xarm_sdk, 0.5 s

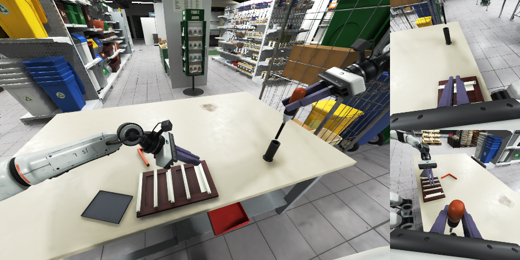R 482 -476 313, 37 67 -64, 87 -49 -1, 35. L 467 -118 131, -3 -74 -67, -100 3 0, 8. Base. Head -16 38. Camera 153 -24 537, 76 -22 -62, -27 -96 0
right.set_servo_cartesian([482.2, -475.7, 312.8, -179.4, -49.9, 60.1])
right.set_gripper_position(236)
left.set_servo_cartesian([467.3, -118.2, 130.8, 179.6, -48.0, -91.7])
left.set_gripper_position(53)
base.move(0.0, 0.0, 0.0)
head.move(-15.9, 37.9)

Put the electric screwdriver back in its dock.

right.set_servo_cartesian([488.4, -496.2, 299.9, -179.7, -49.4, 57.7])
right.set_gripper_position(171)
left.set_servo_cartesian([466.9, -117.9, 131.1, 179.7, -48.0, -91.7])
left.set_gripper_position(60)
base.move(0.0, -0.1, 0.0)
